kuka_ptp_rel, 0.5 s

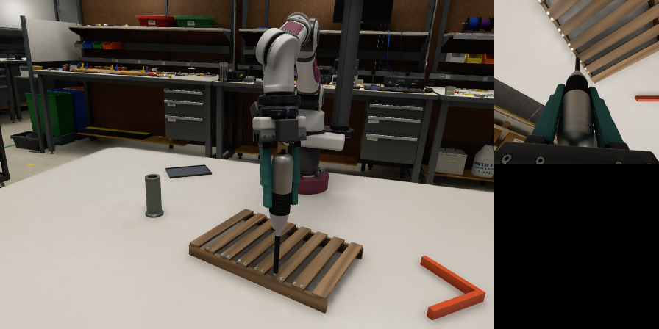R joints -1 50 53 -16 80 -59, 568 35 186, 16 11 -98, -57 82 0, 36. Camera 1126 136 428, -91 -27 -31, -29 96 3

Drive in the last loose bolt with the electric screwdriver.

PTP_REL {A1 0.04, A2 -0.07, A3 0.66, A4 0.30, A5 -0.73, A6 0.14}
GRIP(0.0)
